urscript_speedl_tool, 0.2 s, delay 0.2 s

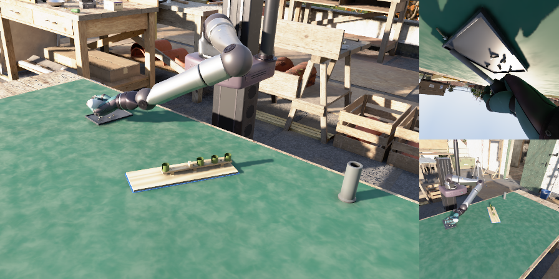R -411 518 1356, -82 -37 43, -48 85 -20, 0, tips 35 65 102, 20 38 68, 6 36 68, -9 31 64, -22 30 61. Base. Camera 604, 2 44 90, 100 -5 0

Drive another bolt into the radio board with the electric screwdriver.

speedl(in_tool([-0.013, -0.003, 0.000, -0.03, 0.00, 0.02]), a=5)
rq_move(255)
set_thumb([0.000, 0.000, 0.000])
set_index([0.000, 0.000, 0.000])
set_middle([-0.005, 0.000, 0.000])
set_ring([0.000, 0.000, 0.000])
set_little([0.000, 0.000, 0.000])
set_base([0.000, 0.000, 0.00])
